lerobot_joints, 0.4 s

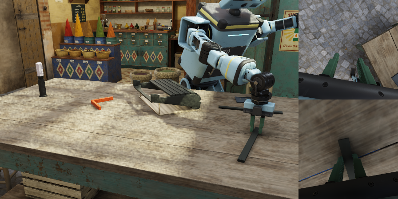R joints 107 29 -94 37 92 -77 -112, 666 -380 18, 0 0 -100, 87 50 0, 22. L joints 149 71 -109 115 93 -84 43, 485 370 254, 26 0 -97, 0 -100 0, 44. Torso joints 387. Base. Camera 1348 -1268 498, -83 46 -32, 49 87 -1
{"right_j1.pos": 107.2, "right_j2.pos": 29.1, "right_j3.pos": -93.9, "right_j4.pos": 36.6, "right_j5.pos": 91.6, "right_j6.pos": -76.6, "right_j7.pos": -112.4, "right_grip.pos": 20, "left_j1.pos": 149.1, "left_j2.pos": 70.9, "left_j3.pos": -108.5, "left_j4.pos": 114.9, "left_j5.pos": 93.3, "left_j6.pos": -84.5, "left_j7.pos": 43.3, "left_grip.pos": 40, "t1.pos": 386.9, "forward.pos": 0.0, "left.pos": 0.0, "turn_left.pos": 0.0}

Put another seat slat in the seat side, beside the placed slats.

{"right_j1.pos": 107.8, "right_j2.pos": 29.8, "right_j3.pos": -93.8, "right_j4.pos": 38.0, "right_j5.pos": 91.3, "right_j6.pos": -77.1, "right_j7.pos": -111.6, "right_grip.pos": 0, "left_j1.pos": 149.1, "left_j2.pos": 70.9, "left_j3.pos": -108.5, "left_j4.pos": 115.0, "left_j5.pos": 93.3, "left_j6.pos": -84.5, "left_j7.pos": 43.3, "left_grip.pos": 40, "t1.pos": 386.9, "forward.pos": -0.1, "left.pos": -0.2, "turn_left.pos": 0.0}
